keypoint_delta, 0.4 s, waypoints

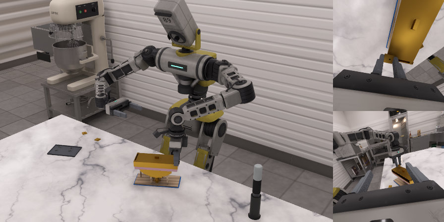R -171 772 1721, 78 0 -63, -63 0 -78, 92. L 29 901 1491, -1 100 -1, 14 1 99, 25. Base. Camera 1031, -1 41 91, 100 2 0

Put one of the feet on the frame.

R500500500 L500501500502500517498500483 B500500500
